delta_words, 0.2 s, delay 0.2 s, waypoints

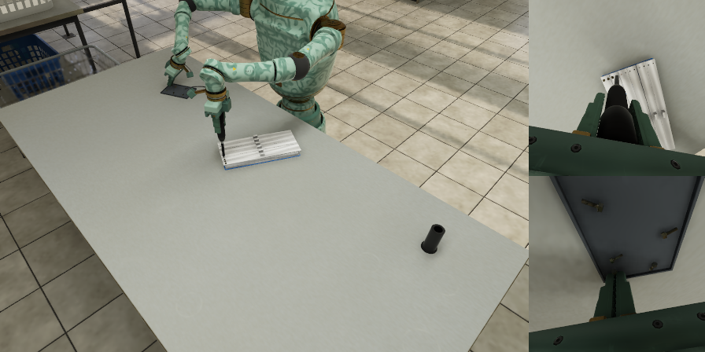R -478 947 1640, -44 88 16, -33 0 -95, 2. L -165 789 1066, 0 100 0, 30 0 95, 34. Base. Camera 965, -1 70 72, 100 1 0

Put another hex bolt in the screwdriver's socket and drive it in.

R down 1 away 1 tipaway 0 close 2 L up 1 tipaway 0 close 9 B500499500
